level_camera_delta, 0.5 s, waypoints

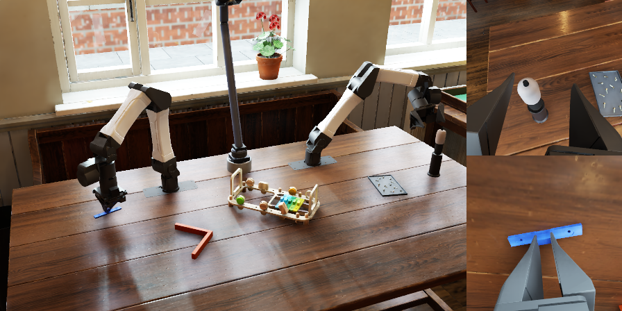R -444 930 1499, 1 100 0, 79 -1 62, 17. L 750 737 1778, 14 44 -89, -97 26 -2, 75. Camera 952, 0 44 90, 100 1 0

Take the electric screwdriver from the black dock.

R500500500500500500498 L518566545494479529500
